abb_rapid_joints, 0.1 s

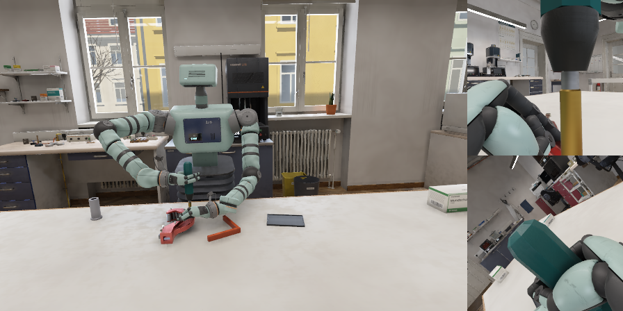R joints 87 55 -106 97 39 44 111, 465 -7 204, -50 87 -2, 86 49 -10, 0, tips 12 37 102, 17 36 103, 6 39 103. L joints 36 5 -22 65 110 -44 -30, 536 -85 50, -8 -86 -50, -79 36 -50, 0, tips 17 -37 68, 16 -37 103, 5 -37 62. Torso joints 222. Base. Camera 1517 77 515, -97 5 -22, 6 100 -3
T_ROB_R: MoveAbsJ [86.6,54.6,-105.8,97.2,38.6,43.9,110.6], vmax, fine, tool0;
T_ROB_R: g_MoveTo 0.0;
T_ROB_R: Set_thumb [11.8,37.0,101.6];
T_ROB_R: Set_index [17.1,35.6,102.7];
T_ROB_R: Set_middle [5.7,39.1,102.7];
T_ROB_L: MoveAbsJ [36.3,4.8,-21.7,65.5,110.2,-44.0,-29.6], vmax, fine, tool0;
T_ROB_L: g_MoveTo 0.0;
T_ROB_L: Set_thumb [17.4,-37.5,67.8];
T_ROB_L: Set_index [15.7,-36.8,103.2];
T_ROB_L: Set_middle [5.1,-36.6,62.5];
Set_torso [222.4];
Set_base [0.0,0.0,0.0];

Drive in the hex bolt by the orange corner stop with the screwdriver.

T_ROB_R: MoveAbsJ [86.1,54.2,-105.9,96.4,38.3,44.6,110.5], vmax, fine, tool0;
T_ROB_R: g_MoveTo 0.1;
T_ROB_R: Set_thumb [25.8,61.9,87.5];
T_ROB_R: Set_index [15.3,13.5,86.7];
T_ROB_R: Set_middle [4.3,33.9,99.3];
T_ROB_L: MoveAbsJ [36.2,4.8,-21.7,65.0,110.1,-44.1,-29.9], vmax, fine, tool0;
T_ROB_L: Set_thumb [17.3,-37.1,67.9];
T_ROB_L: Set_index [16.9,-26.2,97.5];
T_ROB_L: Set_middle [4.7,-36.6,62.6];
Set_base [0.0,-0.2,0.0];
